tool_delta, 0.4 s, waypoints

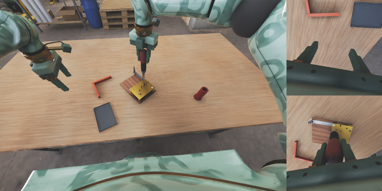R 2 305 412, 0 100 0, 91 0 -42, 35. L -350 330 290, 0 100 0, 29 0 -96, 80. Base. Camera 513, 0 84 54, 100 0 0

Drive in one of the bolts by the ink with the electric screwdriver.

R500500506500499500490 L501500500 B500500500
